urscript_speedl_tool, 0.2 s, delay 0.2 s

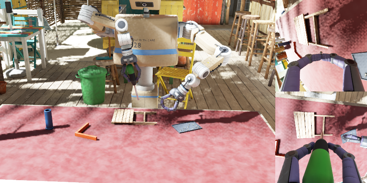R -24 562 1592, 20 98 -1, 98 -20 -5, 28, tips 0 -23 146, 0 22 146. L 152 727 1548, -66 75 4, 75 66 -6, 0, tips 0 7 129, 0 -6 130. Base. Camera 828, 0 37 93, 100 0 0

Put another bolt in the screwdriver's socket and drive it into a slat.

speedl(in_tool([0.000, 0.000, 0.000, 0.00, 0.00, 0.00]), a=5) # right
rq_move(229) # right
set_thumb([0.000, 0.000, 0.000]) # right
set_index([0.000, 0.000, 0.000]) # right
speedl(in_tool([0.064, -0.055, 0.085, 0.55, 0.35, -1.74]), a=5) # left
rq_move(255) # left
set_thumb([0.000, 0.000, 0.000]) # left
set_index([0.000, 0.000, 0.000]) # left
set_base([0.000, 0.000, 0.00])
